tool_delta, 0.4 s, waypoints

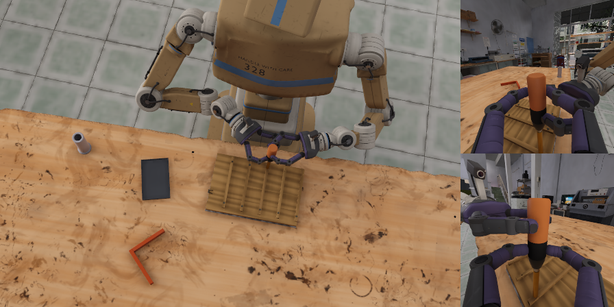R 171 1593 616, 67 5 -74, -74 1 -67, 23, tips 0 -20 130, 0 19 130. L 170 1550 620, -98 0 -21, -21 0 98, 23, tips 0 20 144, 0 -20 145. Base. Camera 1742, 2 93 37, 100 -2 0

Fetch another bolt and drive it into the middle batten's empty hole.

R498500499500500500486t500518489i500474485 L498499500500500500486t500475489i500537480 B500500500
